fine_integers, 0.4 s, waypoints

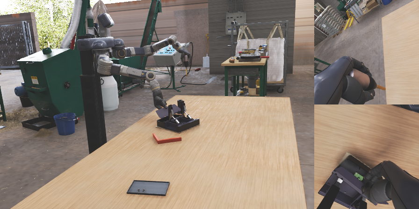R 596 -495 106, 74 -51 -43, -33 27 -90, 0, tips 16 43 123, 23 56 125, 6 55 125, -10 43 56, -22 42 51. L 653 309 301, 0 0 -100, -96 -30 0, 27, tips 14 -24 124, 24 -66 126, 6 -66 126, -10 -43 56, -22 -42 51. Base. Camera 934 -2326 580, -20 95 -23, 98 19 -6
59623,-49460,10647,-10324,20492,-12752,0,1639,4342,12260,2281,5611,12526,620,5491,12466,-988,4257,5586,-2195,4179,5096,65312,30896,30084,-25257,18632,57,2726,1444,-2354,12429,2369,-6585,12562,629,-6576,12553,-988,-4268,5621,-2168,-4168,5072,0,0,0

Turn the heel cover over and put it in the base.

59603,-49465,10684,-10318,20484,-12758,21,1582,5424,11790,2198,5038,12368,588,5018,12246,-1005,4201,5624,-2151,4151,5147,65299,30892,30196,-25262,18635,44,1244,1562,-4552,11831,2227,-5567,12257,608,-5668,12231,-995,-4281,5601,-2123,-4143,5091,-23,-10,-3
